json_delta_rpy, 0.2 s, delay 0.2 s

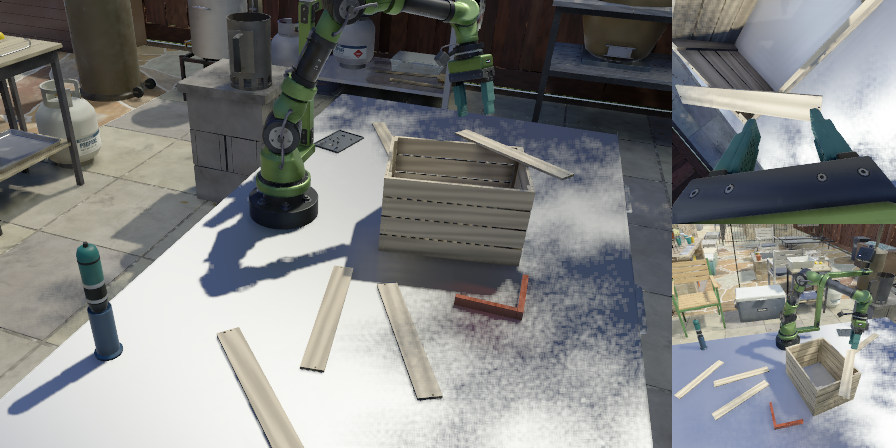R 402 224 253, 29 -20 -94, -86 38 -35, 63. Camera 542 -1176 745, -28 81 -51, 94 34 3

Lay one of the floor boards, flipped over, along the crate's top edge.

{"arm": {"position": {"x": 1.3, "y": -0.5, "z": 0.5}, "rotation": {"roll": 4.0, "pitch": 0.4, "yaw": -12.7}}}
